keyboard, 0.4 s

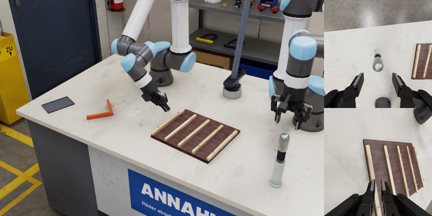R -5 933 1482, 57 81 -9, 57 -47 -67, 12. L 421 734 1058, -1 100 1, -78 -1 62, 63. Camera 1026, -1 54 84, 100 2 0

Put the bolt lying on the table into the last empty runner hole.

R> a21 f2 s5 k7 q14 j6
